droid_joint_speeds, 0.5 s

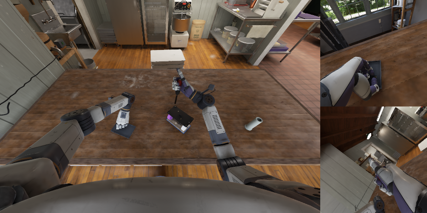R joints 18 13 -11 93 109 -45 9, 576 -49 325, -10 98 18, 98 7 16, 0, tips 68 94 80, 22 39 72, 5 32 59, -11 30 56, -28 38 68. L joints 56 21 -82 46 70 -108 -145, 500 300 -1, 0 38 -92, 100 0 1, 1, tips 18 -35 106, 18 -59 107, 7 -43 74, -10 -41 66, -21 -39 59. Torso joints 753. Base. Head 0 52. Camera 125 0 697, 61 0 -79, 0 -100 0

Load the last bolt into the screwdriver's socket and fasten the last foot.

[0.00, 0.00, 0.00, 0.00, 0.00, 0.00, 0.00, 1.00, 0.000, 0.000, 0.000, 0.000, 0.000, 0.000, 0.000, 0.000, 0.000, 0.000, 0.000, 0.000, 0.000, 0.000, 0.000, 0.00, -0.02, 0.00, -0.05, -0.01, 0.02, -0.03, 1.00, 0.000, -0.005, -0.002, 0.001, 0.005, -0.001, 0.000, 0.000, -0.010, 0.000, 0.000, -0.008, 0.001, -0.001, -0.008, 0.000, 0.000, 0.000, 0.000, 0.00, 0.00]
